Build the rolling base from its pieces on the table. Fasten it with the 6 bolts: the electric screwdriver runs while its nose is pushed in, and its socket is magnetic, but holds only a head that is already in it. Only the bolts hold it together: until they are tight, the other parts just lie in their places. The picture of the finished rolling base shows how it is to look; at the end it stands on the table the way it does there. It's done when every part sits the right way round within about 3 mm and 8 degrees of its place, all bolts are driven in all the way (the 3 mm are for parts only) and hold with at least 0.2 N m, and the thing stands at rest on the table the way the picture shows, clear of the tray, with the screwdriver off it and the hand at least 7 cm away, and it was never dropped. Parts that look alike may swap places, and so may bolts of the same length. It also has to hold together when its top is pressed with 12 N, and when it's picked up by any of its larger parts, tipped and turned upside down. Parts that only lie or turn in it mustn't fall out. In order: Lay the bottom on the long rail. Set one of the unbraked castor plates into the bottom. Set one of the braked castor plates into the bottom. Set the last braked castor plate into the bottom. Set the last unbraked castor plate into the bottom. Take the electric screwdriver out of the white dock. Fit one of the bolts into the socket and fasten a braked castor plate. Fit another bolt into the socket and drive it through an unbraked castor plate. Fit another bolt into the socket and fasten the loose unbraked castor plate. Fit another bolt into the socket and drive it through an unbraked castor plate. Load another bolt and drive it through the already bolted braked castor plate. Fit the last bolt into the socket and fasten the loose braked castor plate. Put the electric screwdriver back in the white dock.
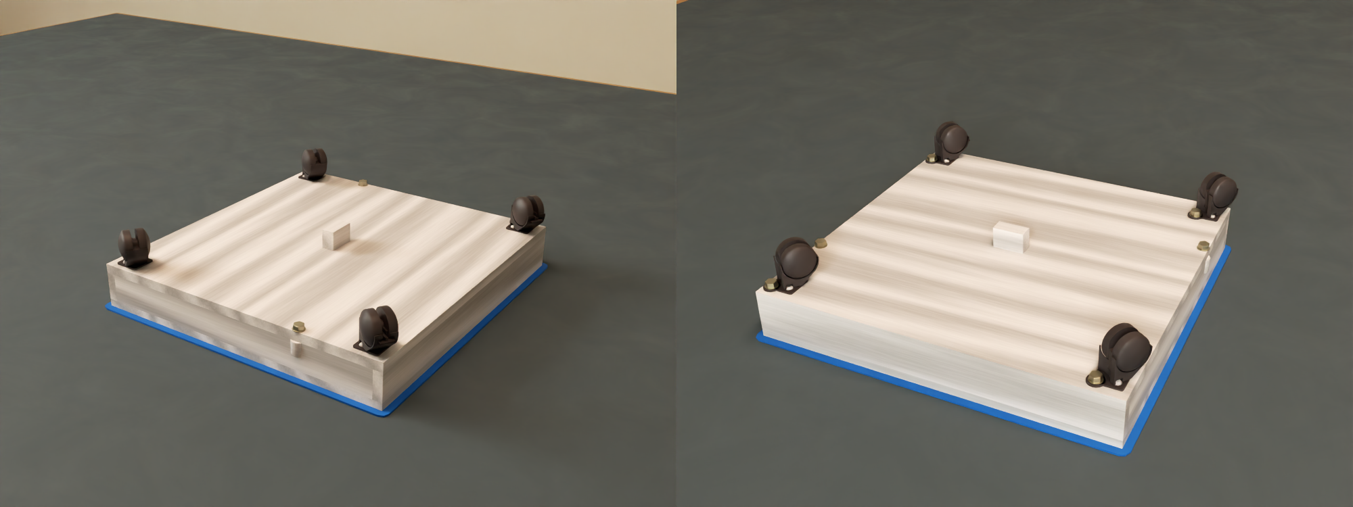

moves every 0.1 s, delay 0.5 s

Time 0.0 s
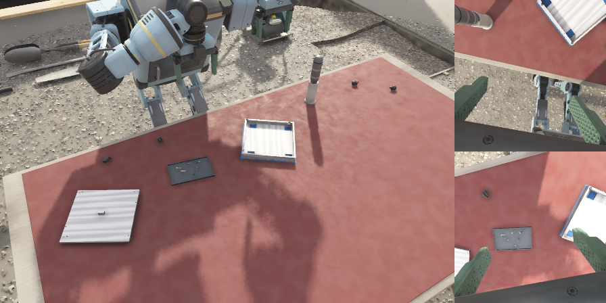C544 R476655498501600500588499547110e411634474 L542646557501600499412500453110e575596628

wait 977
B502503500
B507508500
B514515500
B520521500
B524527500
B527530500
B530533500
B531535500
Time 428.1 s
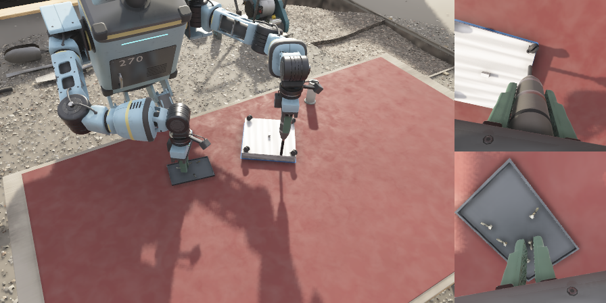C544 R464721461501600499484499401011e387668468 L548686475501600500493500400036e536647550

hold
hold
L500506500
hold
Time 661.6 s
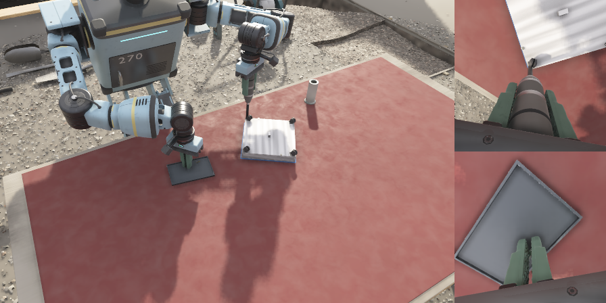C544 R466724468500600500407500537006e389663469 L521686525501600499440500420036e553653592

R501505495
R500508498
hold
R501502500500500500507
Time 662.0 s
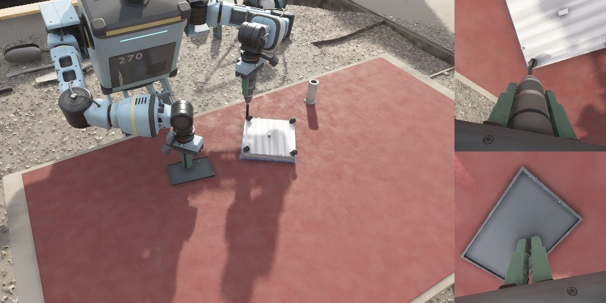C544 R466722466500600500407500537006e389662469 L521686525501600499440499420036e553653592

hold
hold
hold
R500499500
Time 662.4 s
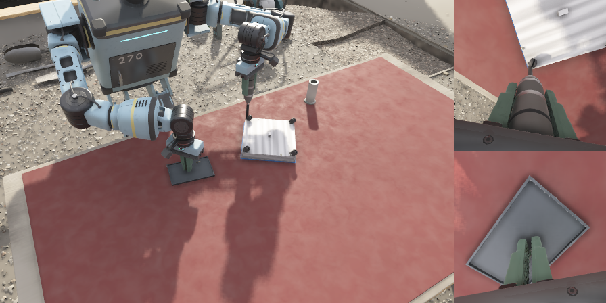C544 R467723463500600500407500537006e390662469 L521686525501600499440499420036e553653592

R500496500
R501493501
R503494505500501500500
R504497510500502500500
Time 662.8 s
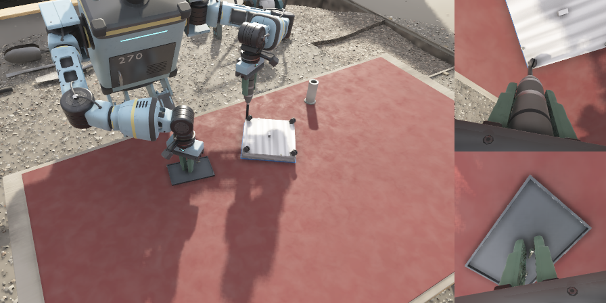C544 R467724463500600500407500537013e390662469 L521686525501600499440499420036e553653592

R504498512500503500500
R504499510500503500500
hold
R501500501
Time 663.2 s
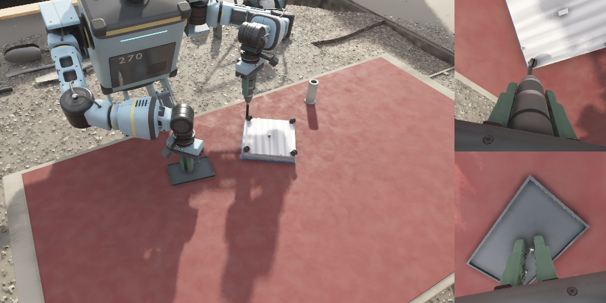C544 R467722463500600500407500537013e390662469 L521686525501600499440500420036e553653592

hold
hold
Re500510503
hold
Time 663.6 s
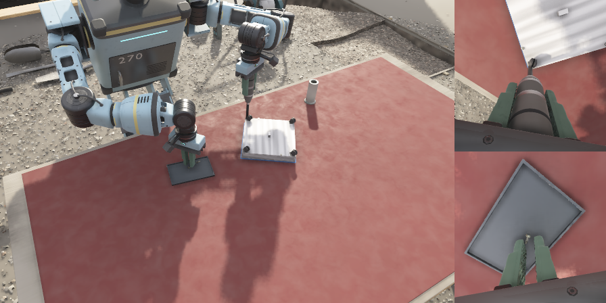C544 R468721468500600500408500540013e391661469 L521686525501600499440499420036e553653592

hold
hold
hold
hold
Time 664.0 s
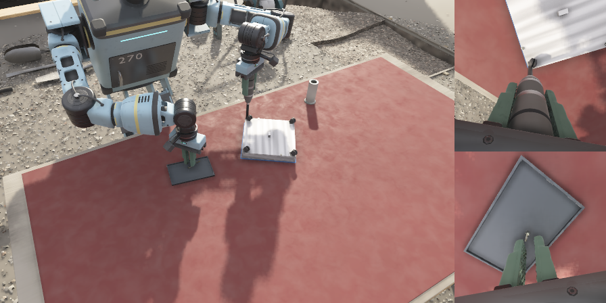C544 R469721468500600500409500541013e391662470 L521686525501600499440500420036e553653592

hold
hold
hold
hold
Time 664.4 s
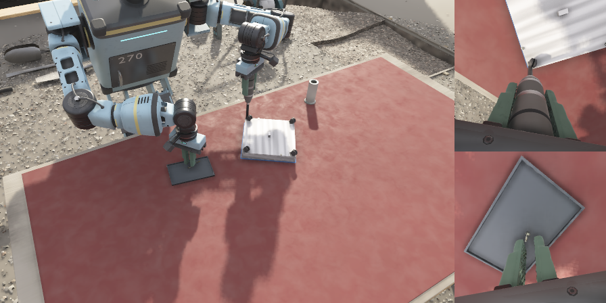C544 R469721468500600500409500541013e391664470 L521686525501600499440500420036e553652592

hold
hold
hold
hold
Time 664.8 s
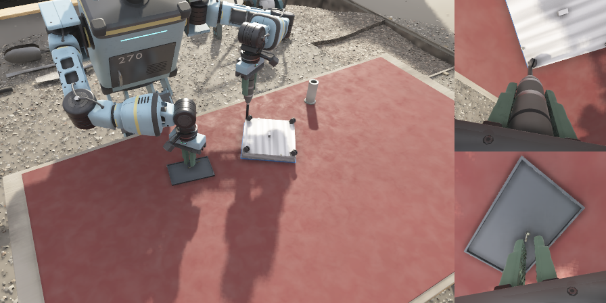C544 R469721468500600500409500541013e391664470 L521686525501600499440500420036e553652592

hold
hold
hold
hold
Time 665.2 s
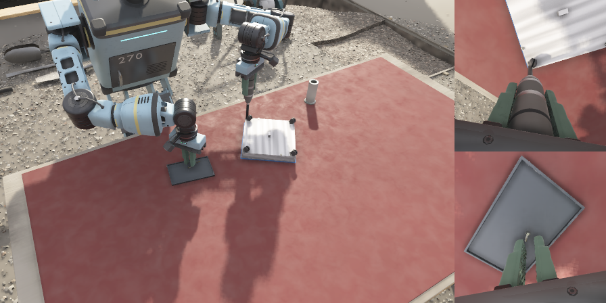C544 R469721468500600500409500541013e391664470 L521686525501600499440500420036e553652592

hold
hold
hold
hold
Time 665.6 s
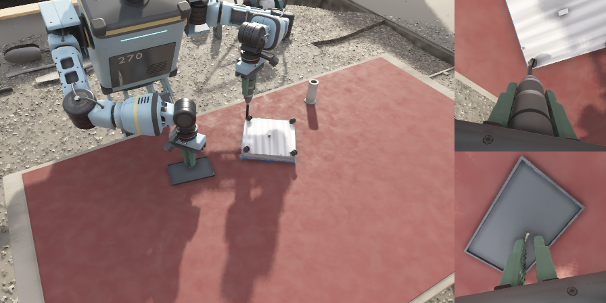C544 R469721468500600500409500541013e391664470 L521686525501600499440500420036e553652592

hold
hold
hold
hold
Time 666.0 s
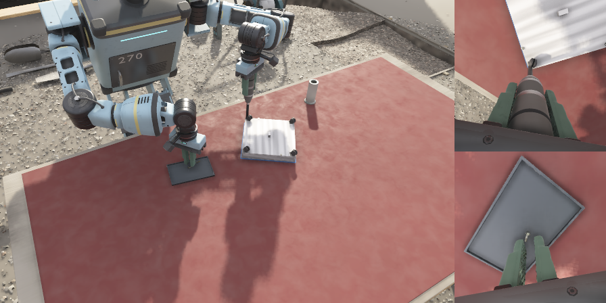C544 R469721468500600500409500541013e391664470 L521686525501600499440500420036e553652592

hold
hold
hold
hold
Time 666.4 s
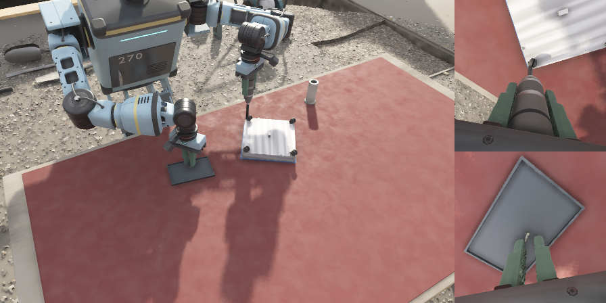C544 R469721468500600500409500541013e391664470 L521686525501600499440500420036e553652592

hold
hold
hold
hold
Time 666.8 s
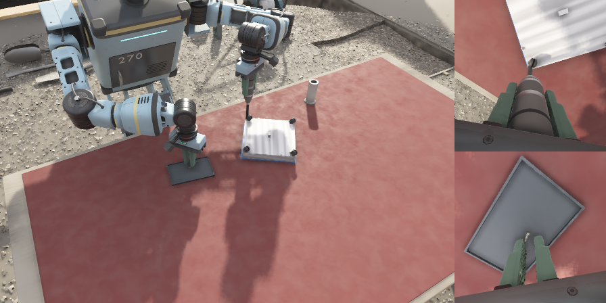C544 R469721468500600500409500541013e391664470 L521686525501600499440500420036e553652592

hold
hold
hold
hold
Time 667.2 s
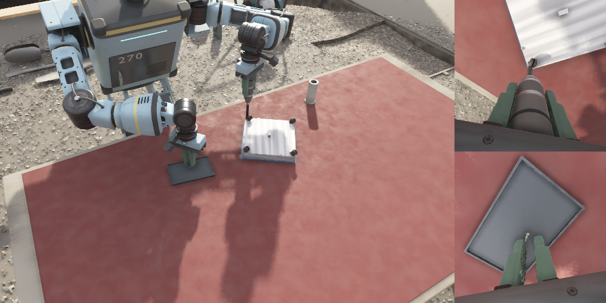C544 R469721468500600500409500541013e391664470 L521686525501600499440500420036e553652592

hold
hold
hold
hold
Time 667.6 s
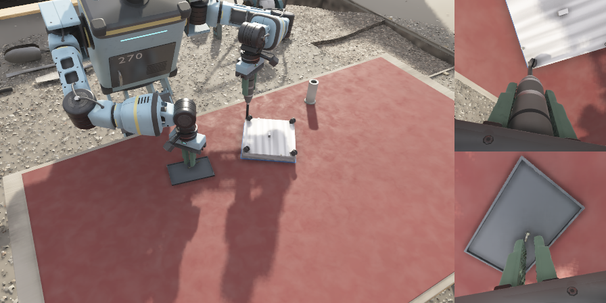C544 R469721468500600500409500541013e391664470 L521686525501600499440500420036e553652592

hold
hold
hold
hold
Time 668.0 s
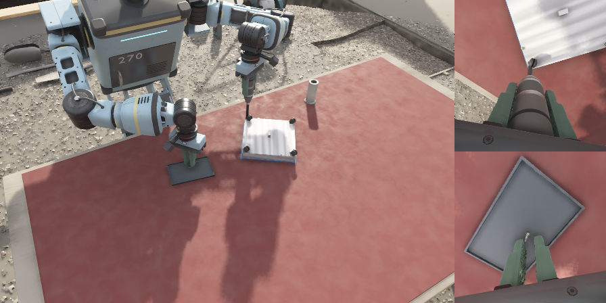C544 R469721468500600500409500541013e391664470 L521686525501600499440500420036e553652592

hold
hold
hold
hold
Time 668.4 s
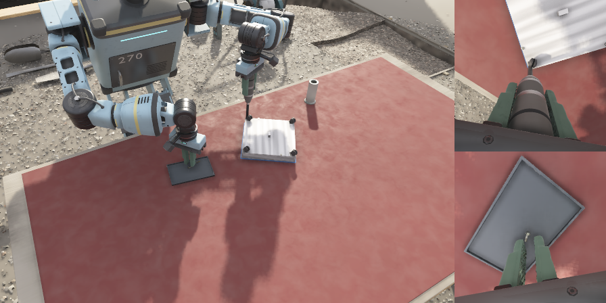C544 R469721468500600500409500541013e391664470 L521686525501600499440500420036e553652592

hold
hold
hold
hold
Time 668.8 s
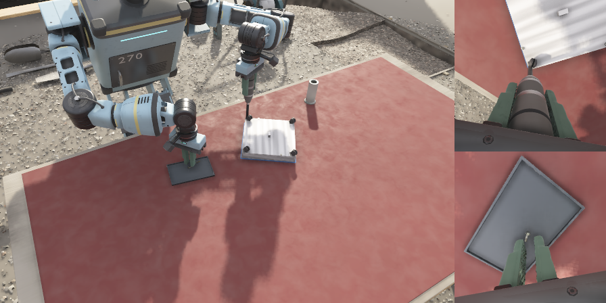C544 R469721468500600500409500541013e391664470 L521686525501600499440500420036e553652592

hold
hold
hold
hold
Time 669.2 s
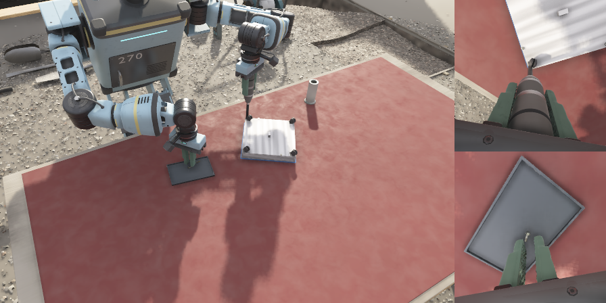C544 R469721468500600500409500541013e391664470 L521686525501600499440500420036e553652592

hold
hold
hold
hold
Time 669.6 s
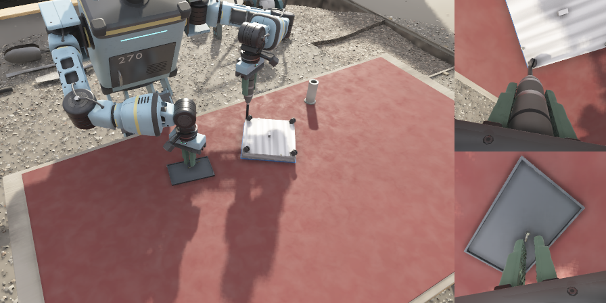C544 R469721468500600500409500541013e391664470 L521686525501600499440500420036e553652592

hold
hold
hold
hold
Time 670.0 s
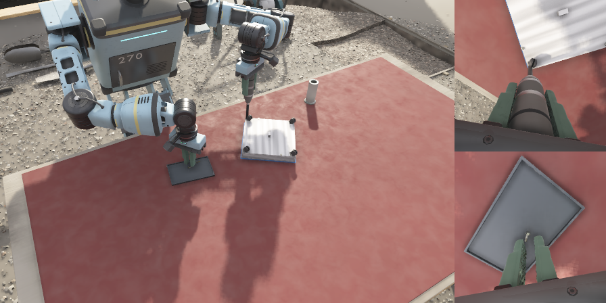C544 R469721468500600500409500541013e391664470 L521686525501600499440500420036e553652592

hold
hold
hold
hold
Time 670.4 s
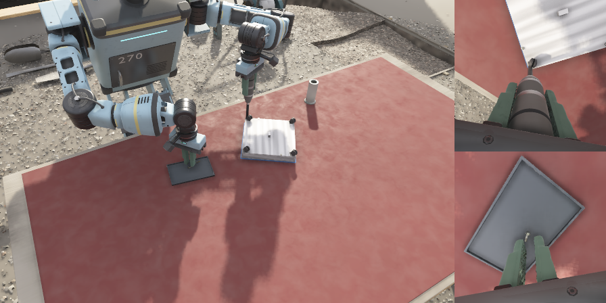C544 R469721468500600500409500541013e391664470 L521686525501600499440500420036e553652592

hold
hold
hold
hold
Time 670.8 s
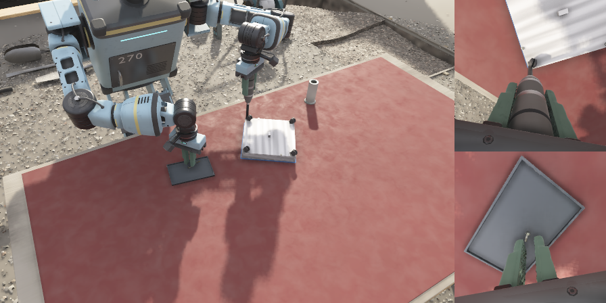C544 R469721468500600500409500541013e391664470 L521686525501600499440500420036e553652592

hold
hold
hold
hold
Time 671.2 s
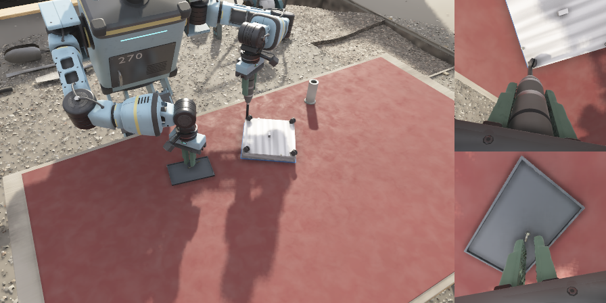C544 R469721468500600500409500541013e391664470 L521686525501600499440500420036e553652592

hold
hold
hold
hold
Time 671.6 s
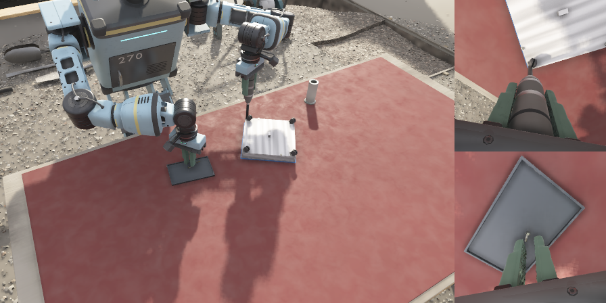C544 R469721468500600500409500541013e391664470 L521686525501600499440500420036e553652592

hold
hold
hold
hold
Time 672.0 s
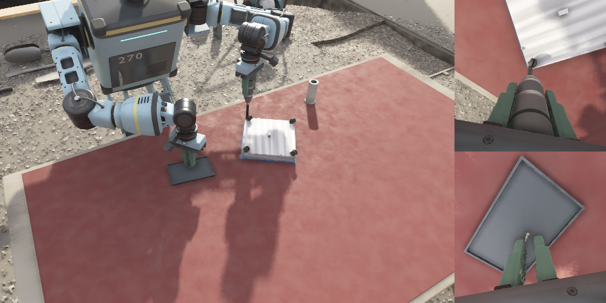C544 R469721468500600500409500541013e391664470 L521686525501600499440500420036e553652592

hold
hold
hold
hold
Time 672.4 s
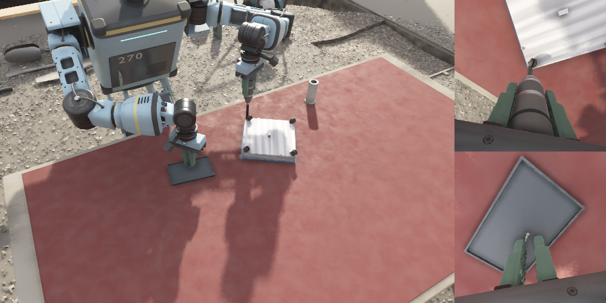C544 R469721468500600500409500541013e391664470 L521686525501600499440500420036e553652592

hold
hold
hold
hold
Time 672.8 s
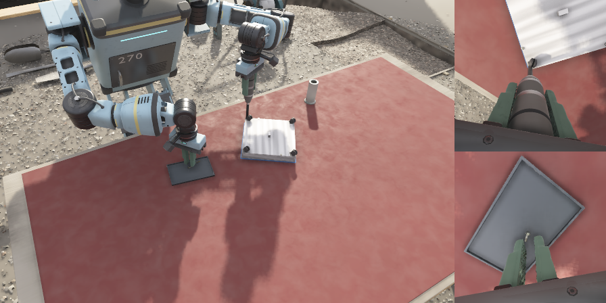C544 R469721468500600500409500541013e391664470 L521686525501600499440500420036e553652592

hold
hold
hold
hold
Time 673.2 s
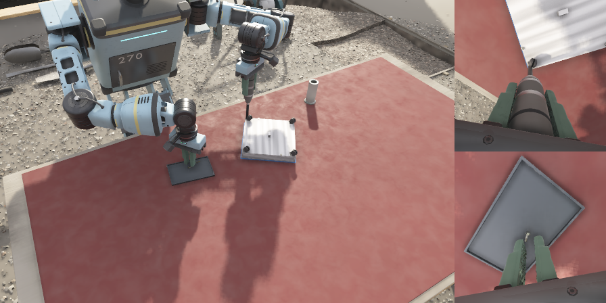C544 R469721468500600500409500541013e391664470 L521686525501600499440500420036e553652592

hold
hold
hold
hold
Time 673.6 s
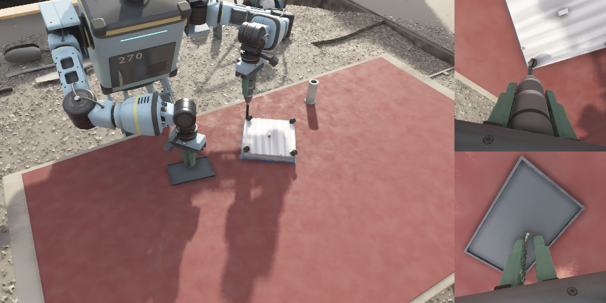C544 R469721468500600500409500541013e391664470 L521686525501600499440500420036e553652592

hold
hold
hold
hold
